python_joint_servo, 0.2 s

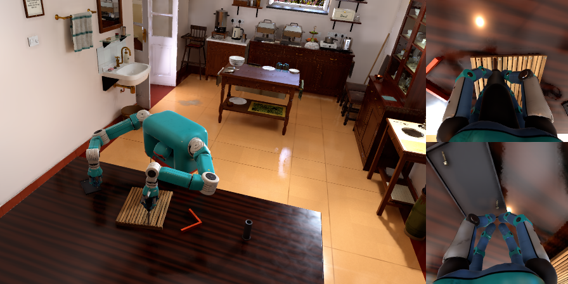R joints 69 33 -52 84 70 -101 -46, 518 -140 808, 0 1 -100, -23 97 1, 12, tips 0 -13 123, 13 0 123, 0 13 123, -12 0 123. L joints 64 72 -44 109 -94 97 43, 470 330 914, 14 0 -99, 98 -11 14, 22, tips 0 18 122, 19 0 122, 0 -18 122, -15 0 122. Torso joints 341. Base. Camera 1261 1415 2069, -66 -57 -49, -69 72 8
right.servo_j([1.200, 0.573, -0.899, 1.466, 1.219, -1.767, -0.800])
right.gripper.move(0.012)
right.move_thumb(0.000, -0.013, 0.123)
right.move_index(0.013, 0.000, 0.123)
right.move_middle(0.000, 0.013, 0.123)
right.move_ring(-0.012, 0.000, 0.123)
left.servo_j([1.124, 1.251, -0.761, 1.909, -1.640, 1.697, 0.756])
left.gripper.move(0.022)
left.move_thumb(0.000, 0.018, 0.122)
left.move_index(0.019, 0.000, 0.122)
left.move_middle(0.000, -0.018, 0.122)
left.move_ring(-0.015, 0.000, 0.122)
torso.move(0.341)
base.move(0.000, 0.000, 0.000)

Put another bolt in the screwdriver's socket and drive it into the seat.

right.servo_j([1.201, 0.571, -0.900, 1.463, 1.219, -1.767, -0.801])
right.move_thumb(0.000, -0.013, 0.124)
right.move_index(0.013, 0.000, 0.124)
right.move_middle(0.000, 0.013, 0.124)
right.move_ring(-0.013, 0.000, 0.123)
left.servo_j([1.123, 1.255, -0.764, 1.909, -1.648, 1.698, 0.755])
left.gripper.move(0.007)
left.move_thumb(0.000, -0.004, 0.109)
left.move_index(-0.011, 0.002, 0.101)
left.move_middle(0.002, 0.015, 0.099)
left.move_ring(0.015, 0.002, 0.100)
